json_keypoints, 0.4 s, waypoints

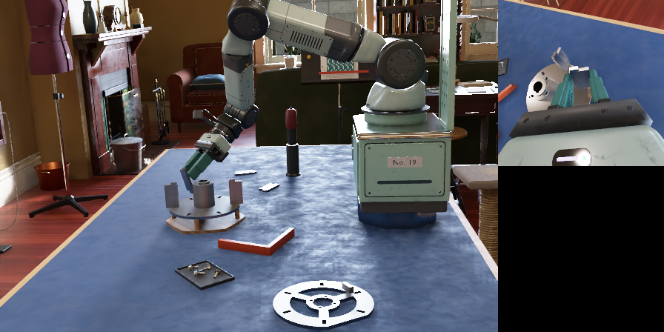R 531 -52 110, 58 53 -62, 62 -78 -9, 32. Camera 162 1527 528, 13 -96 -25, -99 -12 -5
{"arm": {"points": [461.3, -115.7, 184.3, 514.7, -31.7, 112.3, 547.2, -72.5, 107.8]}}

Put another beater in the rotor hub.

{"arm": {"points": [456.7, -113.7, 172.4, 522.8, -39.3, 104.5, 535.5, -55.0, 102.6]}}
